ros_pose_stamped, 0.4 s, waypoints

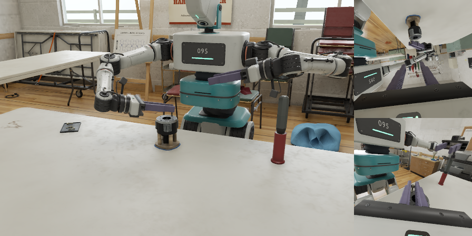R 413 -27 146, -66 73 -19, 74 67 1, 13. L 410 149 273, 0 -97 -26, 100 0 0, 50. Base. Camera 1467 507 515, -85 -41 -33, -43 90 -1
right_pose: {position: {x: 0.4132, y: -0.0270, z: 0.1459}, orientation: {x: -0.310, y: -0.706, z: -0.263, w: 0.579}}
right_gripper: {position: 0.0133}
left_pose: {position: {x: 0.4104, y: 0.1487, z: 0.2733}, orientation: {x: 0.561, y: 0.562, z: -0.430, w: 0.430}}
left_gripper: {position: 0.0501}
base: {forward: 0.0000, left: 0.0000, turn_left: 0.000}

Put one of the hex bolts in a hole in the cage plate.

right_pose: {position: {x: 0.4133, y: -0.0268, z: 0.1365}, orientation: {x: -0.310, y: -0.706, z: -0.263, w: 0.580}}
right_gripper: {position: 0.0000}
left_pose: {position: {x: 0.4104, y: 0.1487, z: 0.2732}, orientation: {x: 0.561, y: 0.561, z: -0.430, w: 0.431}}
